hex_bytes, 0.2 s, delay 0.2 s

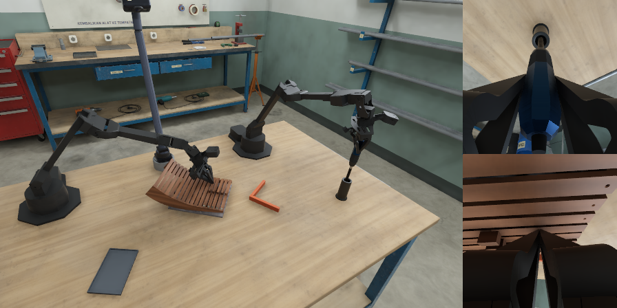R -54 703 866, 57 82 -10, 18 0 98, 0. L 499 506 844, 20 98 -3, 17 0 99, 27. Camera 751, 2 54 84, 100 -4 0

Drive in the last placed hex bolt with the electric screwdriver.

800800800800800800FFF9EB6F373285E8159A0A92
